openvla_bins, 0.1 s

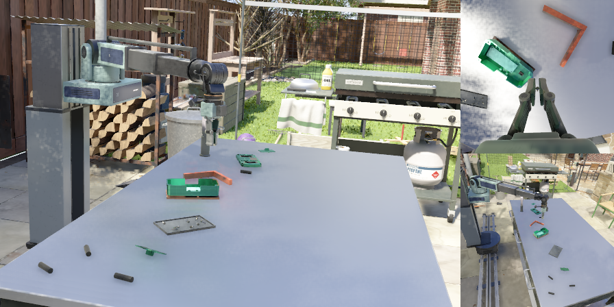R -63 -43 1875, -4 98 22, 61 -15 78, 6. Base. Camera 555, 5 -97 -23

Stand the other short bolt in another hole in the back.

128 128 128 128 128 128 14 128 146 128
